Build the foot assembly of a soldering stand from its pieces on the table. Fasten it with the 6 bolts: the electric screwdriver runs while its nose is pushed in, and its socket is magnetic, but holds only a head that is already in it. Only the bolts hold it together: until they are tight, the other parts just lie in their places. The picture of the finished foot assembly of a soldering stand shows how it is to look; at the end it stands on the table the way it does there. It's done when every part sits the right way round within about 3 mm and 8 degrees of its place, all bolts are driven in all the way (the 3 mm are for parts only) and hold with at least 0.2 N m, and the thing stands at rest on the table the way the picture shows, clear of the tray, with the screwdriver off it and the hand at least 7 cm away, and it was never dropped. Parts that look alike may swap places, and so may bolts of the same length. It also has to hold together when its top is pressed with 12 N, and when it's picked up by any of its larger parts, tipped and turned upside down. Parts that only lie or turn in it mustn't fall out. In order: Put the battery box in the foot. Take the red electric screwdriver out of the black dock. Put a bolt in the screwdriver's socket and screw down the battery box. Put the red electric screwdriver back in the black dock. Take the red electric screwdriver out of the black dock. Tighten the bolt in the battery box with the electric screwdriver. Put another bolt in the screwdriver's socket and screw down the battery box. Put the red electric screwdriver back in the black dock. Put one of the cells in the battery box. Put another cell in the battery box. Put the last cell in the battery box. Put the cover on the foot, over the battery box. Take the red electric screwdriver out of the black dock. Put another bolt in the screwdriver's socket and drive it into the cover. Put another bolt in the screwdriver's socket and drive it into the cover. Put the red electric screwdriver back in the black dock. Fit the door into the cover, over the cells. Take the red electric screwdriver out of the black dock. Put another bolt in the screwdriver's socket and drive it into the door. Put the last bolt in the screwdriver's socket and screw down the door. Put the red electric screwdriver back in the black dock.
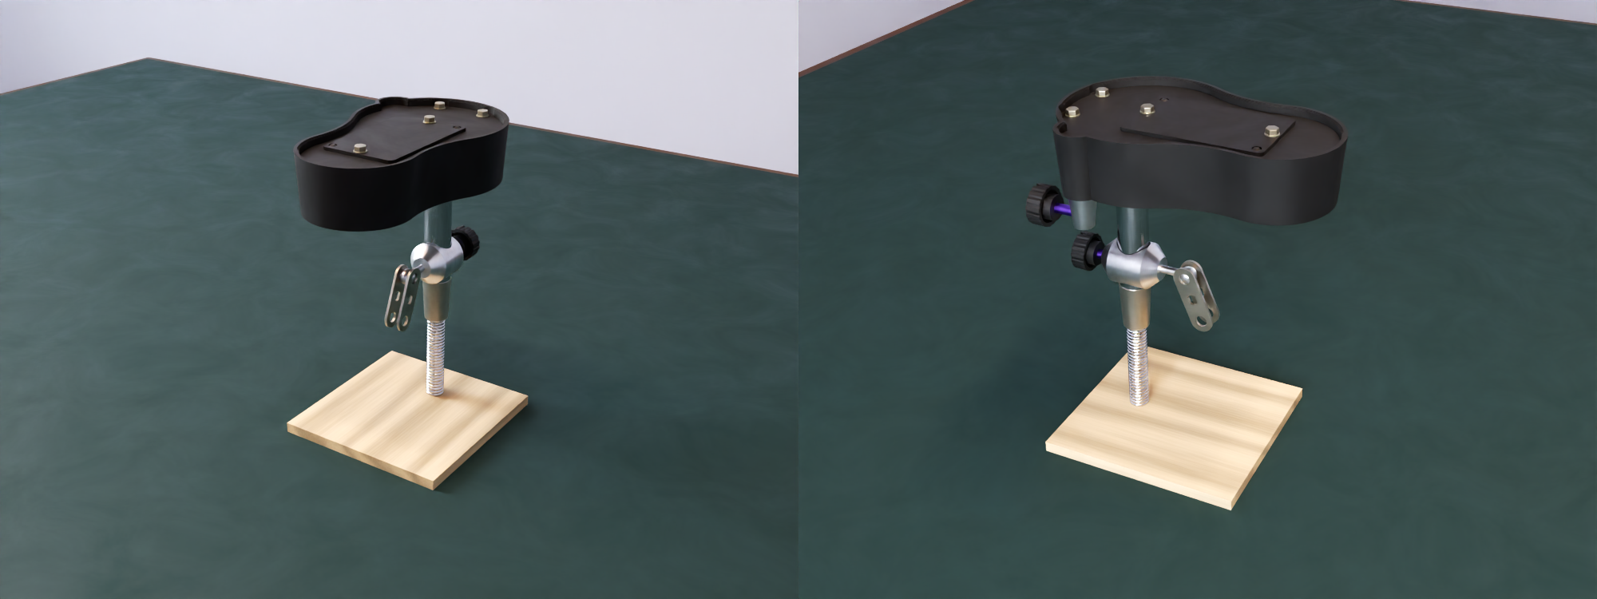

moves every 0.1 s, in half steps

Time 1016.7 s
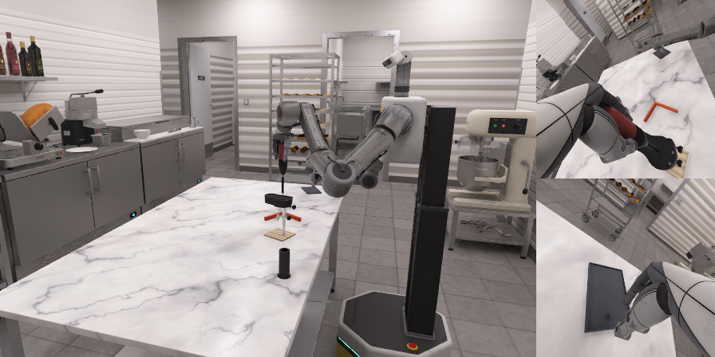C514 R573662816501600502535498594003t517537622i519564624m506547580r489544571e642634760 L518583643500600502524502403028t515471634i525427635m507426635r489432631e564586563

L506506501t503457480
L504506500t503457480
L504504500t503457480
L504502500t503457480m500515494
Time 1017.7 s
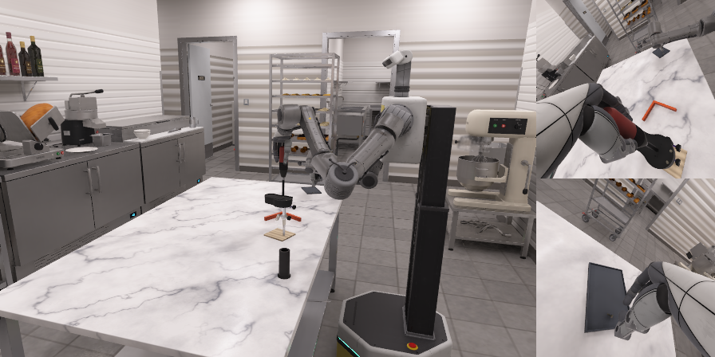C514 R573662816501600502535498594003t517537622i519564624m506547580r489544571e642634760 L518586642500600502524502403028t515471634i525427635m507426635r489432631e566587562

Lt503457480
Lt503457480
L503496503t503457480
L501498503t503457480
L501498503t503457480
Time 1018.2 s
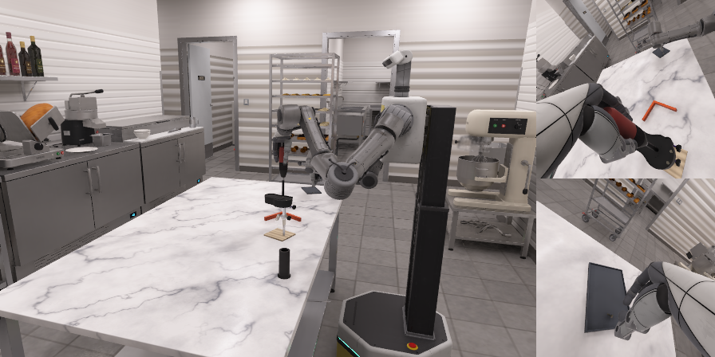C514 R573662816501600502535498593003t517537622i519564624m506547580r489544571e642634760 L518586643500600502524502403028t515471634i525427635m507426635r489432631e566588563

L502500501t503457480
L502500501t503457480
L502500501t503457480
L502498501t503457480
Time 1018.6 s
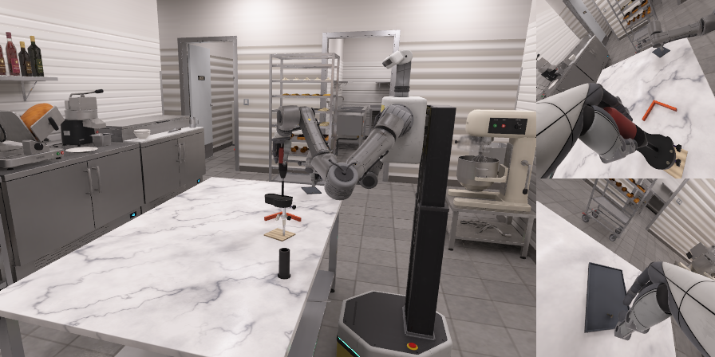C514 R573662816501600502535498593003t517537622i519564624m506547580r489544571e642634760 L518587643500600503524502403028t515471634i525427635m507426635r489432631e566588563

L502498501t503457480e499510506
L503500499t503457480
Lt503457480
Lt503457480
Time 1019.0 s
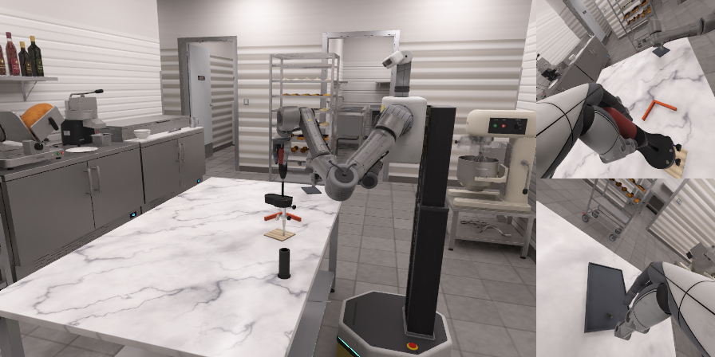C514 R573662816501600502535498593003t517537622i519564624m506547580r489544571e642634760 L518587643500600502524502403028t515471634i525427635m507426635r489432631e566589563

Lt503457480
Lt503457480
Lt503457480
Lt503457480
L504496502t503457480
L504498502t503457480
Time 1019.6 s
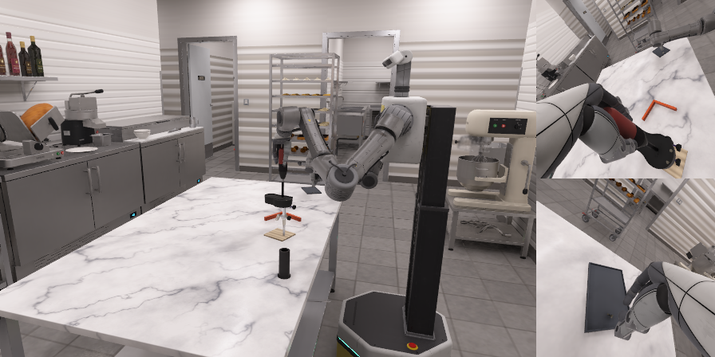C514 R573662816501600502535498594003t517537622i519564624m506547580r489544571e642634760 L518588643500600503524502403028t515471634i525427635m507426635r489432631e566589563

L504500502t503457480
L504500502t503457480
L502502501t503457480
L502504501t503457480
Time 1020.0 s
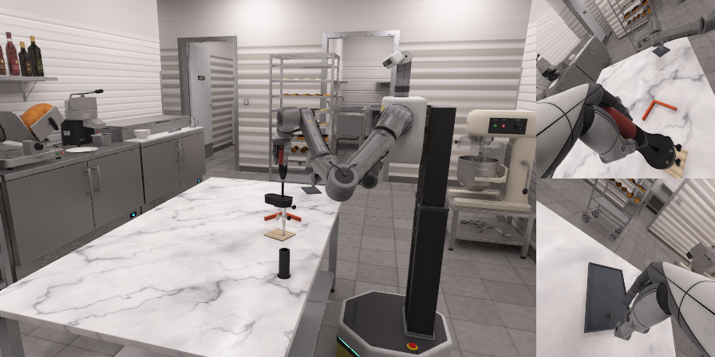C514 R573662816501600502535498593003t517537622i519564624m506547580r489544571e642634760 L518588643500600503524503403028t515471634i525427635m507426635r489432631e566590563

L502506501t503457480
Lt503457480
Lt503457480
Lt503457480
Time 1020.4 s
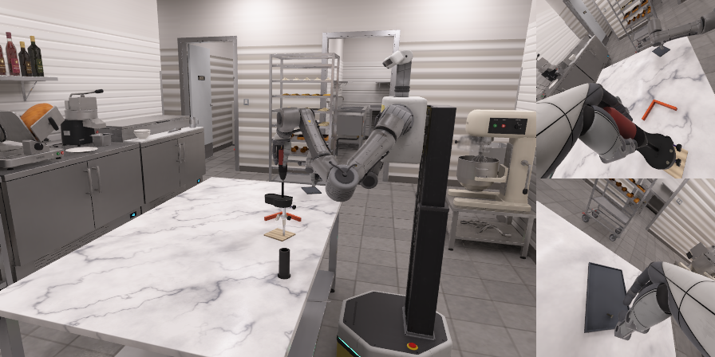C514 R573662816501600502535498594003t517537622i519564624m506547580r489544571e642634760 L518589643500600503524503403028t515471634i525427635m507426635r489432631e567590563

Lt503457480
Lt503457480
L503504499t503457480
Lt503457480
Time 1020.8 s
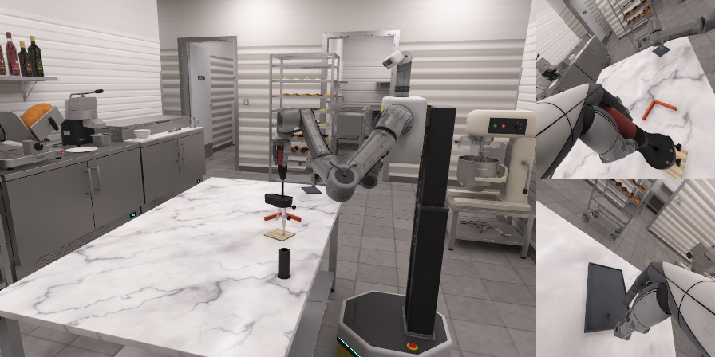C514 R573662816501600502535498594003t517537622i519564624m506547580r489544571e642634760 L518589643500600503524503403028t515471634i525427635m507426635r489432631e567590563

L502504501t503457480
Lt503457480
L504504502t503457480
Lt503457480
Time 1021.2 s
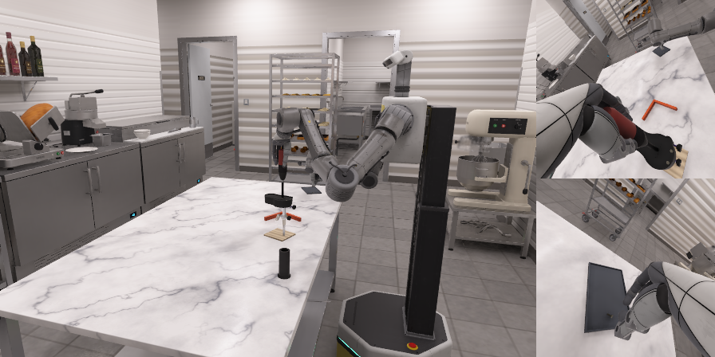C514 R573662816501600502535498594003t517537622i519564624m506547580r489544571e642634760 L518589643500600503524503403028t515471634i525427635m507426635r489432631e567590564

Lt503457480
Lt503457480
L504504500t503457480
Lt504457480
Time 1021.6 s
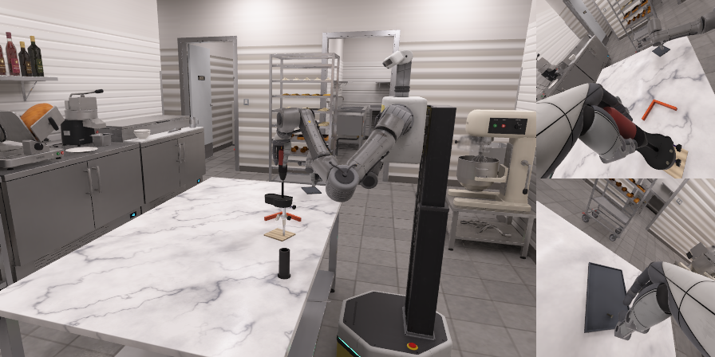C514 R573662816501600502535498594003t517537622i519564624m506547580r489544571e642634760 L518589643500600503524503403028t515471634i525427635m507426635r489432631e567590564

Lt504457480
L503504499t504457480
Lt504457480
Lt504457480
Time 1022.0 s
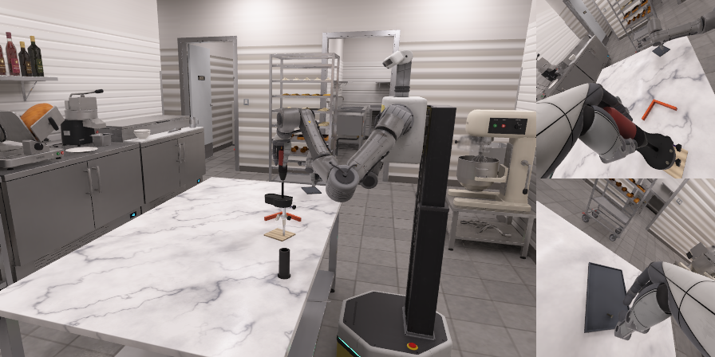C514 R573662816501600502535498594003t517537622i519564624m506547580r489544571e642634760 L518589643500600503524503403028t515471634i525427635m507426635r489432631e567590563

Lt504457480
L504504500t504457480
Lt504457480
Lt504457480
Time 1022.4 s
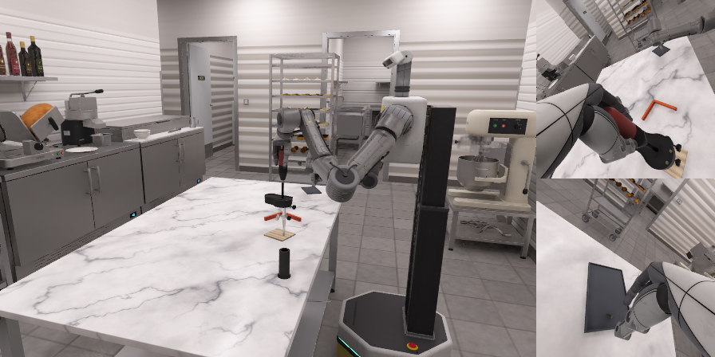C514 R573662816501600502535498593003t517537622i519564624m506547580r489544571e642634760 L518589643500600503524503403028t515471634i525427635m507426635r489432631e567590563

Lt504457480
L502504501t504457480
Lt504457480
Lt504457480
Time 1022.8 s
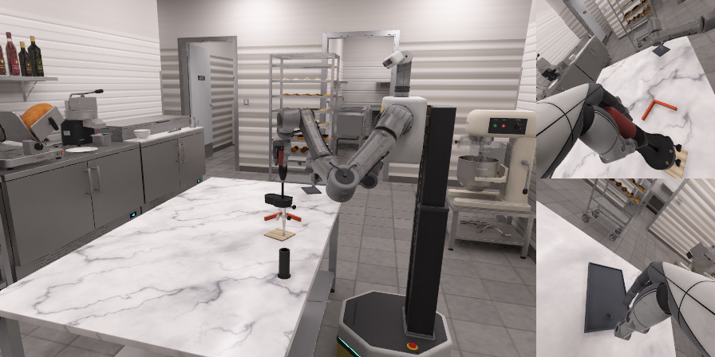C514 R573662816501600502535498594003t517537622i519564624m506547580r489544571e642634760 L518589643500600503524503403028t515471634i525427635m507426635r489432631e567590564

L503504499t504457480
Lt504457480
Lt504457480
Lt504457480
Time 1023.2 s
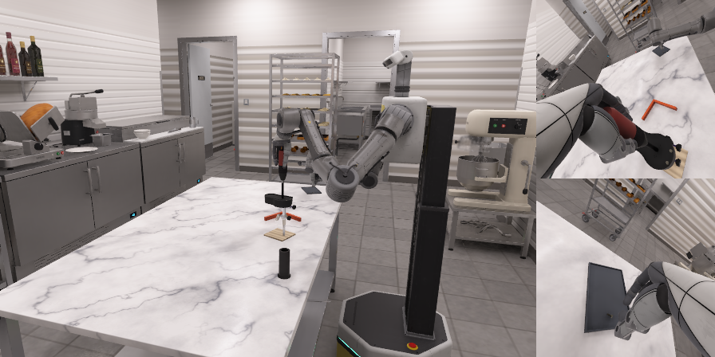C514 R573662816501600502535498594003t517537622i519564624m506547580r489544571e642634760 L518589643500600503524503403028t515471634i525427635m507426635r489432631e567590563

Lt504457480
Lt504457480
Lt504457480
Lt504457480
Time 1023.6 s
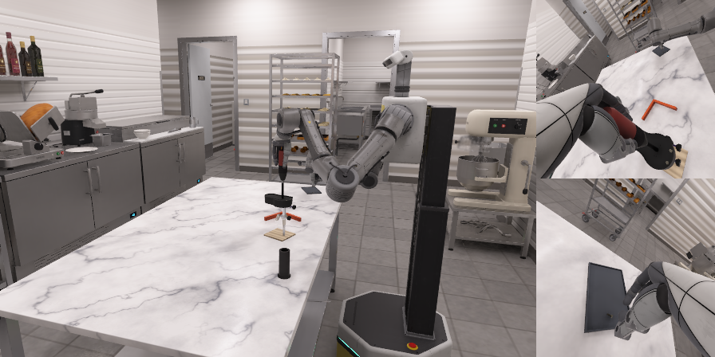C514 R573662816501600502535498593003t517537622i519564624m506547580r489544571e642634760 L518590643500600503524503403028t515471634i525427635m507426635r489432631e567590563

Lt504457480
Lt504457480
Lt504457480
Lt504457480i497527490
Lt504457480
Lt504457480
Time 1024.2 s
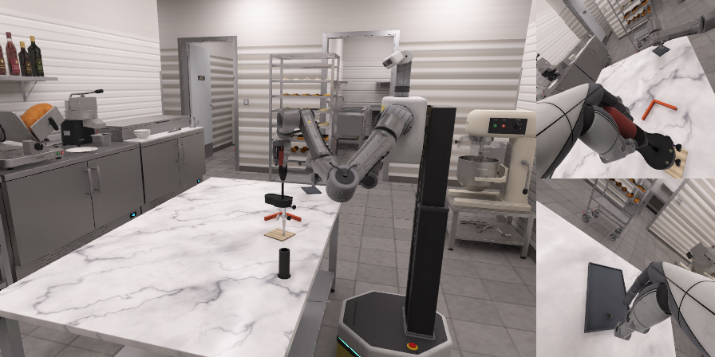C514 R573662816501600502535498594003t517537622i519564624m506547580r489544571e642634760 L518590643500600503524503403028t515471634i527428635m508426635r489432631e567590563

Lt504457480
Lt504457480
Lt504457480
Lt504457480
L504504500t505457480
L504506500t505457480
L503506499t505457480
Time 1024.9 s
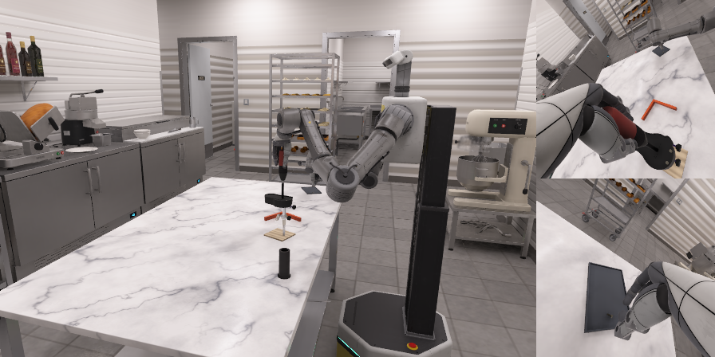C514 R573662816501600502535498594003t517537622i519564624m506547580r489544571e642634760 L518590643500600503524503403028t515471634i527428635m508425635r489432631e567591563

Lt505457480
Lt505457480
Lt505457480
Lt505457480
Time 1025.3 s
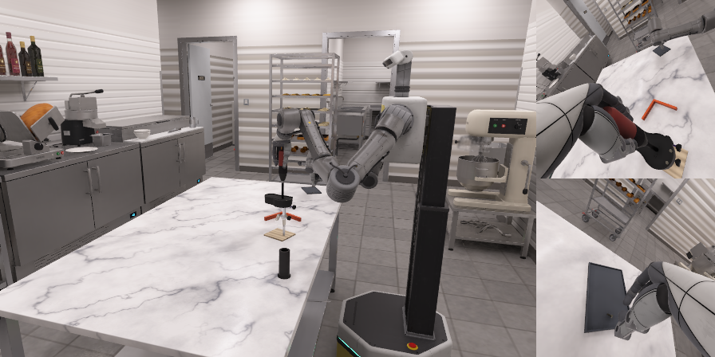C514 R573662816501600502535498594003t517537622i519564624m506547580r489544571e642634760 L518590643500600503524503403028t515471634i527427635m508425635r489432631e567591563

Lt505457480i495527489
Lt505457480
Lt505457480
Lt505457480
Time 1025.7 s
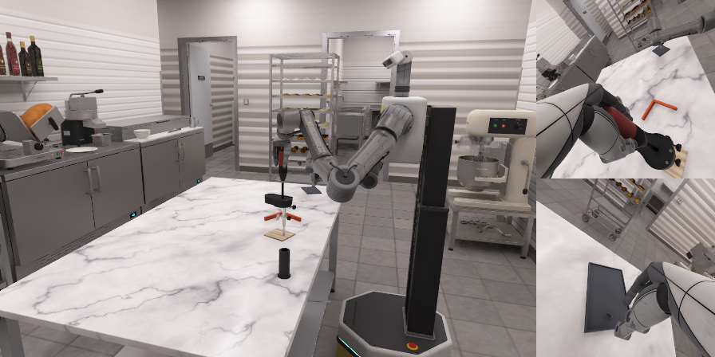C514 R573662816501600502535498594003t517537622i519564624m506547580r489544571e642634760 L518590643500600503524503403028t515471634i526427635m508425635r489432631e567591563

Lt506457480
Lt506457480
Lt506457480
Lt506457480
